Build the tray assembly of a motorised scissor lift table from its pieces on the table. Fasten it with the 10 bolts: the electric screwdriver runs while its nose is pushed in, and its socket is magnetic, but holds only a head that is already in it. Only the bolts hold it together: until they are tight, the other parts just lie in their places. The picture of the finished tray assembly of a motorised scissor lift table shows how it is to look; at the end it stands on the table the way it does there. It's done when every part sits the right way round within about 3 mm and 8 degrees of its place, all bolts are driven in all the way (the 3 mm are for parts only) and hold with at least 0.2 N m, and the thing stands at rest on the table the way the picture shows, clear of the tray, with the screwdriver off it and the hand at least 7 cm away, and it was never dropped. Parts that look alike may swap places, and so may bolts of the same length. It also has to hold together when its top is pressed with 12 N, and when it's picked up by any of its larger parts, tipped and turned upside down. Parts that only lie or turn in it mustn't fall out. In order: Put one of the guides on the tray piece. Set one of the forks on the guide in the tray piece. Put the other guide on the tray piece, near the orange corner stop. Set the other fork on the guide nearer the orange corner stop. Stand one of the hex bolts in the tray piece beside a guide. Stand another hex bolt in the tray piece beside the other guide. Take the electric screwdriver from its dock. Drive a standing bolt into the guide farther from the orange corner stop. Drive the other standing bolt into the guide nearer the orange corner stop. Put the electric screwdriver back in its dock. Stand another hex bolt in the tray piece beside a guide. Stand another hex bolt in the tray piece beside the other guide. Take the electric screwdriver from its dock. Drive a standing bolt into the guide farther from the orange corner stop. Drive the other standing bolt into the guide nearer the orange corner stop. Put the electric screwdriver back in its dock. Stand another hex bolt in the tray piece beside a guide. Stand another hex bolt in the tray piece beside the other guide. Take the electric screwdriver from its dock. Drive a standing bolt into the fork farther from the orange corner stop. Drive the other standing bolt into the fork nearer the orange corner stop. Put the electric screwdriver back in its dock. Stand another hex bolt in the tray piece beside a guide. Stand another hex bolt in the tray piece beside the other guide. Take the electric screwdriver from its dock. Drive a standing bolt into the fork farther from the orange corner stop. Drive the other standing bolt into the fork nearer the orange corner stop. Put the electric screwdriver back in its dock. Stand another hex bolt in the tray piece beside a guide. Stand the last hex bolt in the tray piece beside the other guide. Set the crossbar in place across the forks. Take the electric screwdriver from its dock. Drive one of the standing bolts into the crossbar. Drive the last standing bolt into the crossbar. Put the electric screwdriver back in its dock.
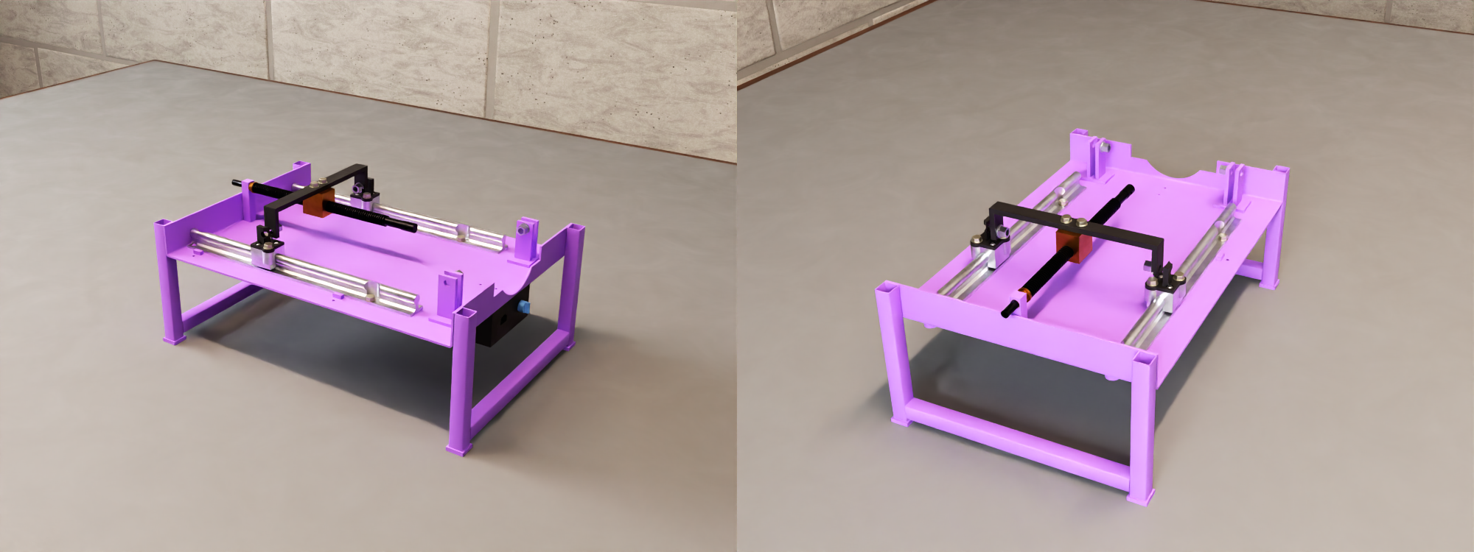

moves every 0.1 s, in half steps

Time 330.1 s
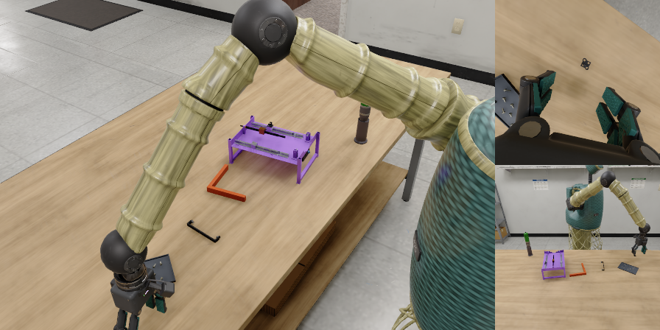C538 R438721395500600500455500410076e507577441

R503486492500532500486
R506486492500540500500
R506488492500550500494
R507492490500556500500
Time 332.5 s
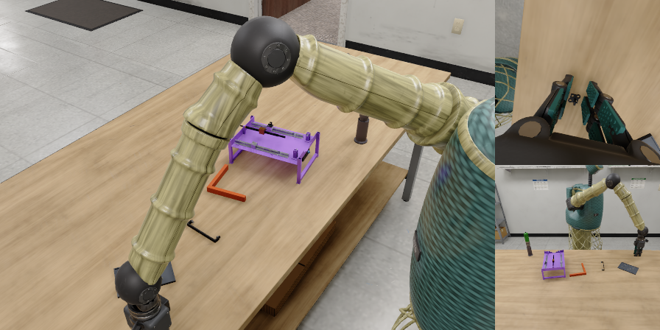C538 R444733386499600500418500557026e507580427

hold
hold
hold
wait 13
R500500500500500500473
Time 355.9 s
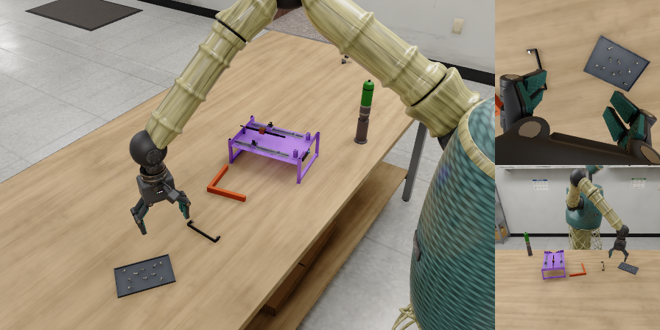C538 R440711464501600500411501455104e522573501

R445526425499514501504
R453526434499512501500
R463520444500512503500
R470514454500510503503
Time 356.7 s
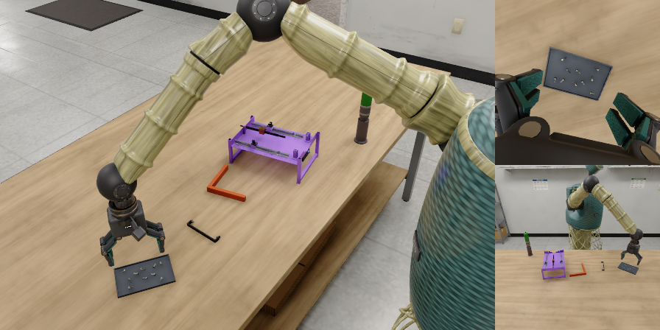C538 R425718443501600500405500469112e508583482

Re500502503
hold
hold
hold
hold
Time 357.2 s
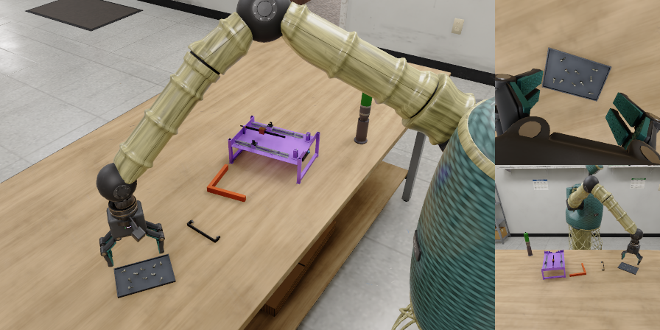C538 R425718442500600499405500469112e508583482

hold
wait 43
R500500500500502500494
R501502499497506500500
R504504499491510503480
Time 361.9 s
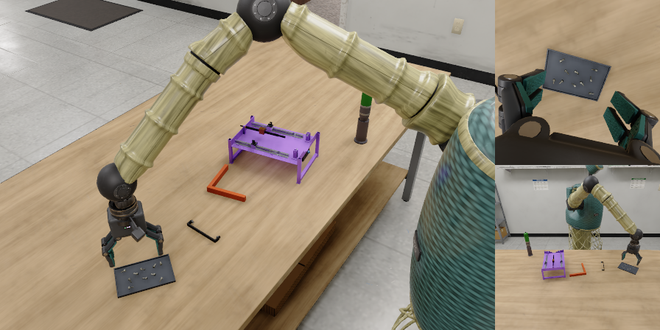C538 R425718442500600498404499472102e508583482

R507506502487516504500
R510510502483524502473
R513514502476532501500
R514518503472536499466
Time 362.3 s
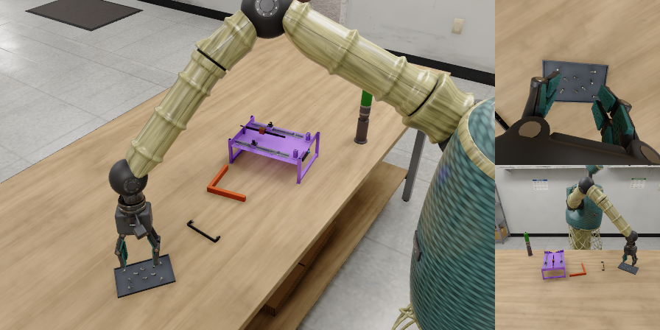C538 R427721442496599483400495492060e510584491

R515520505469536499500
R515522505470534498473
R513522504475530497500
R508520503477526497491
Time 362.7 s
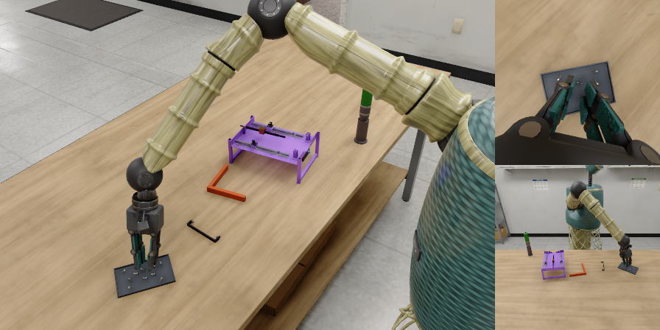C538 R430726443491593465402497518014e514591505

R508516503483518497500
R507512502490510498500
R503508497494504500500
hold
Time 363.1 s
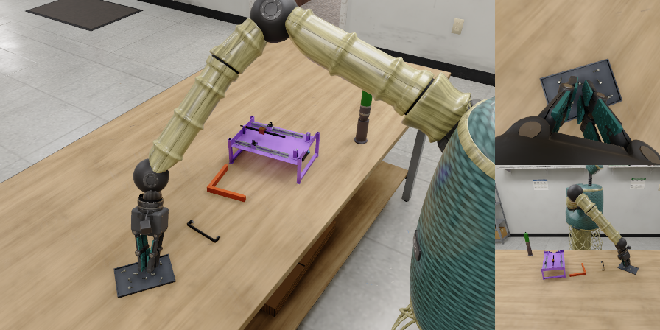C538 R431728443489591459403500525011e515595512

R500502500
hold
R501502501500500500503
R501500499500500500503
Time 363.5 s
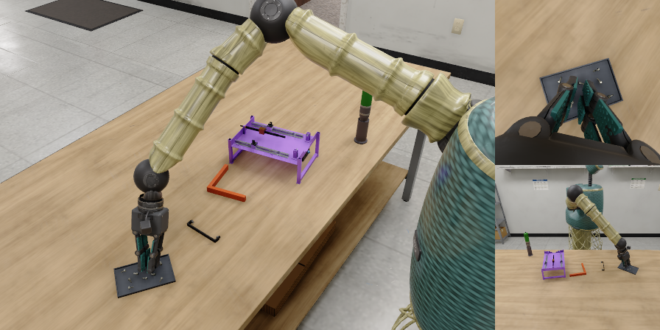C538 R431729444489591459403500525013e515596512

R501500499500500500497
hold
hold
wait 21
R500502497
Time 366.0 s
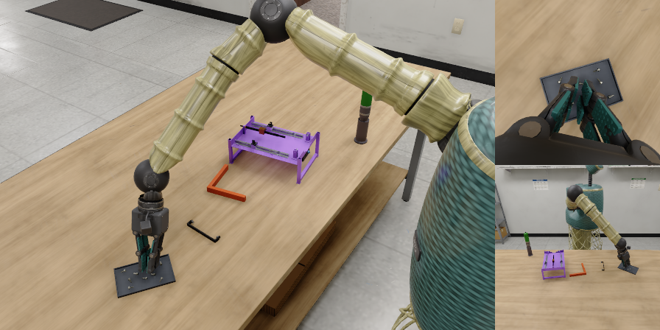C538 R431729443489591459403500525010e515596512

R501506496
R501508496
R501508499
R500508500
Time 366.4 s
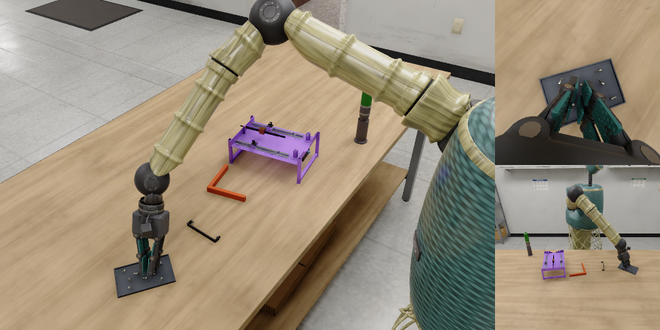C538 R432730443489591459403500525010e514597512

R500508500
R500508500
R500510500
R500500500
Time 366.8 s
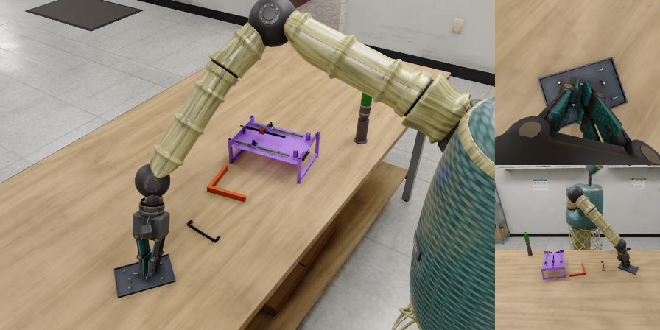C538 R432732443489591459403500525010e514598512

hold
hold
hold
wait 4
R499500499500500500495
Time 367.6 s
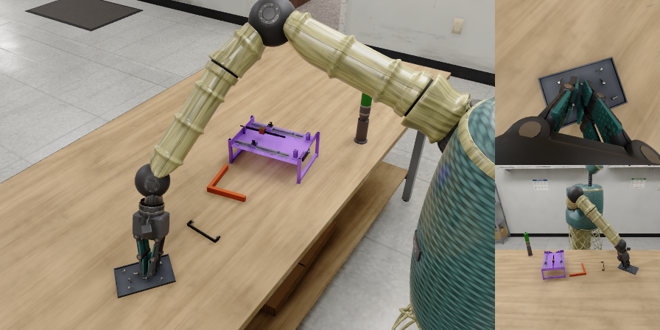C538 R432732443489591459403500525010e514598512

R499500499500500500495
R501500499500500500492
R501500499
hold
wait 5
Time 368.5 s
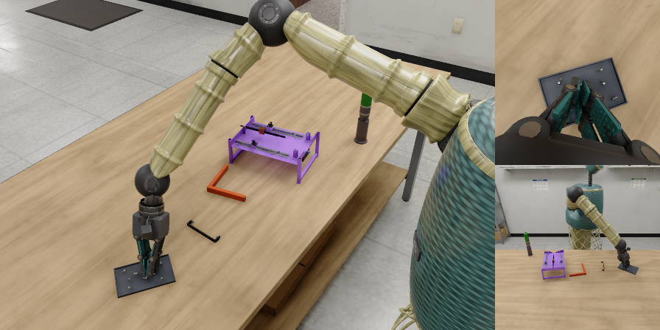C538 R432732443489591459403500525005e514598511

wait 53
R500498500
R500496500
R500490500
R501482501
R506474503501498499500
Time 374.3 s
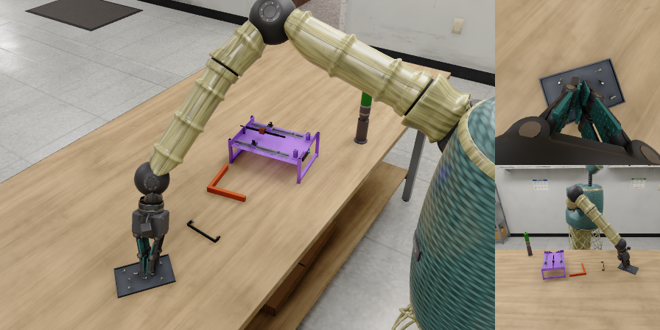C538 R432730443489591459403500525005e515596512

R513466510501496499500
R521460519500492497500
R528452526500488497500
R536450532501484496500
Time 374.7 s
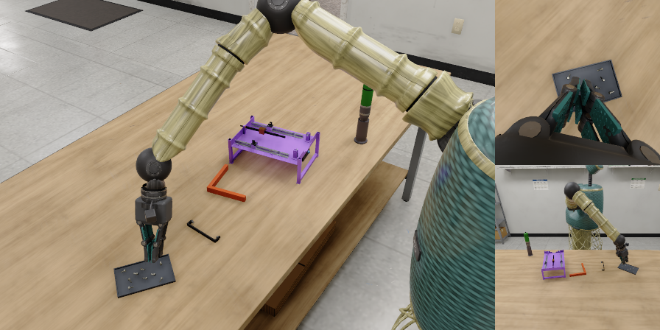C538 R436721447493591459402501520005e520591516

R543446542500480494500
R553446549502478493500
R560450554502474493500
R564454558499472493500
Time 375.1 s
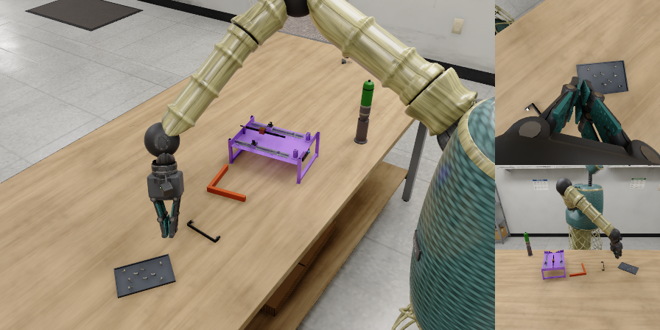C538 R447709457503591460400504503005e531585526

R568458562497472491500
R572460566497472491500
R574468565497474491500
R574474565497472491500
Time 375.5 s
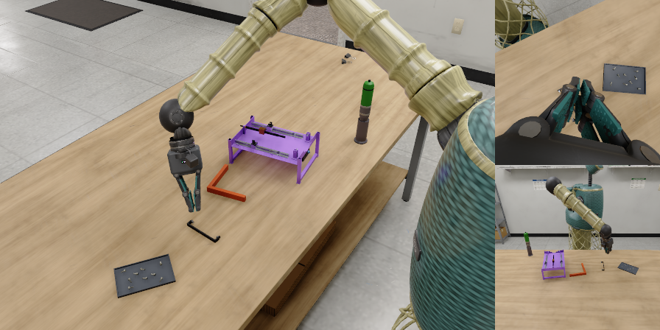C538 R461702470514590459401508486005e545583539

R572478569495472491500
R569480572495472491500
R566482575495472491500
R564484575495472491500
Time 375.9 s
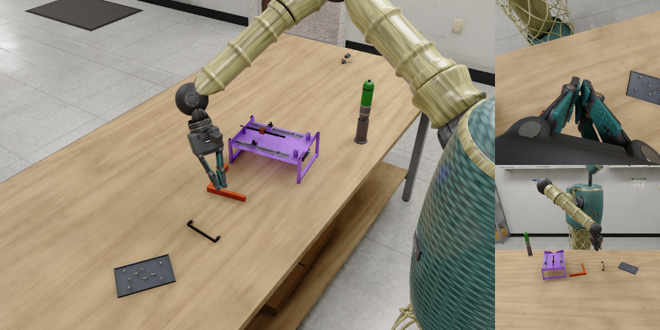C538 R479696487528587460408512463005e559585550

R561482578492474491500e556524544
R559482579492474491500
R558482583492474491500
R555484583489474491500
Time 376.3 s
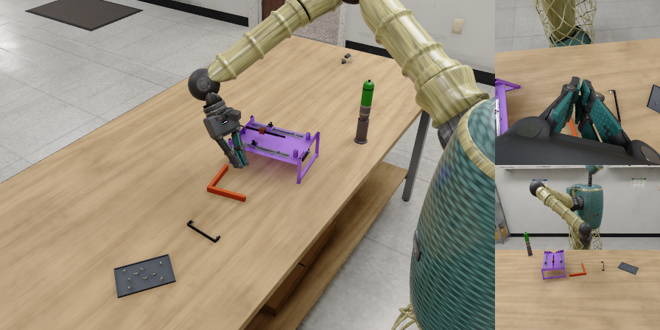C538 R492692504540583460417513445005e572590559

R554488582489474491500
R555490577489474491500
R562496573489474491500
R569502566487476490500e550536532
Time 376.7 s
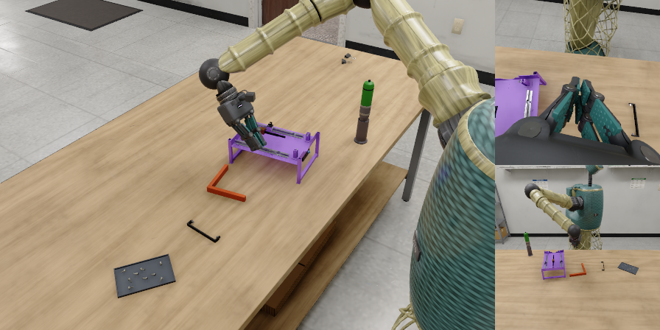C538 R505690521551577461430511430005e583596565

R578506558486476491500
R582510551486478491500
R581512544486480491500
R573514538487480493500
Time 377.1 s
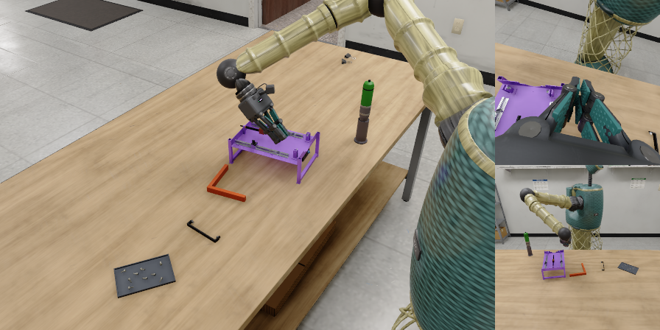C538 R523692533561569462442506418005e597605572

R562522532489484494500
R549528528492488494500
R535526519493490496500
R522522512496492496500
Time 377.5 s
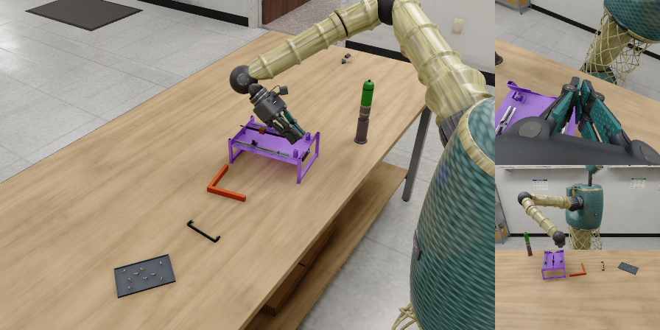C538 R534697539567564463451501413005e604612575

R514522506
R506518503
R503514500499500501500
R500510500
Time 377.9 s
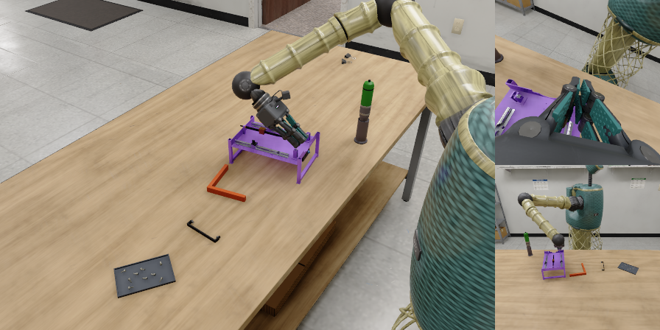C538 R536702540568563463452500412005e604613575

hold
hold
hold
hold
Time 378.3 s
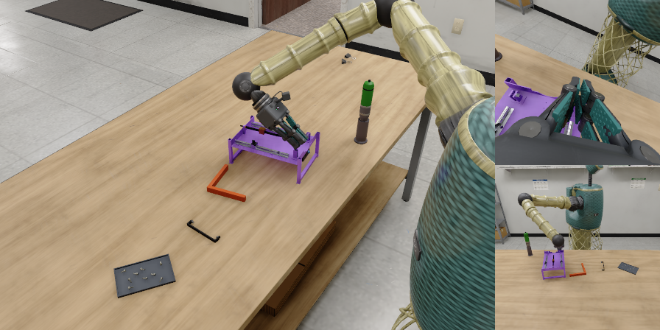C538 R536702540568563463452500412005e604613575

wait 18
R500500497
R500506497
R500508497
R500508500
